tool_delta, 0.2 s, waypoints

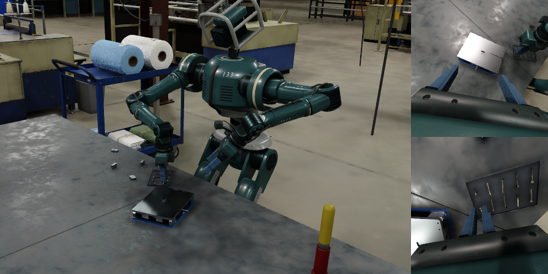R -148 782 1637, 0 100 0, 8 0 100, 12. L 33 607 1389, -66 74 10, 15 0 99, 90. Base. Camera 816, 1 34 94, 100 -3 0

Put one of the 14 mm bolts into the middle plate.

R499502515500500500500 L500500500500500499500 B500500500
